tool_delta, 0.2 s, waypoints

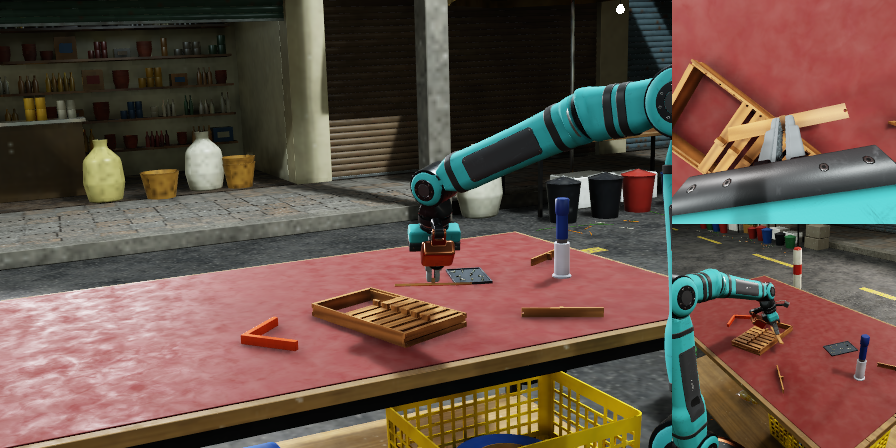R 197 443 1665, -2 97 25, 100 2 -1, 7. Base. Camera 532, -1 19 98, 100 5 0

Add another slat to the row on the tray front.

R496438503513516467493 B500500500
